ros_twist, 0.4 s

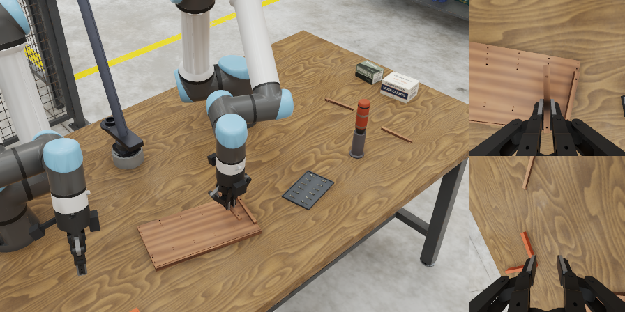R 423 -369 157, 17 -16 -97, -91 36 -22, 33. L 436 69 78, -13 5 -99, 11 99 3, 8. Camera 1312 -627 1140, -60 49 -63, 65 76 -2

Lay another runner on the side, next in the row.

right_twist: {linear: {x: 0.032, y: -0.217, z: -0.053}, angular: {x: 0.20, y: 0.14, z: -0.34}}
right_gripper: {position: 0.030}
left_twist: {linear: {x: -0.004, y: -0.013, z: -0.063}, angular: {x: -0.11, y: -0.24, z: -0.36}}
left_gripper: {position: 0.000}
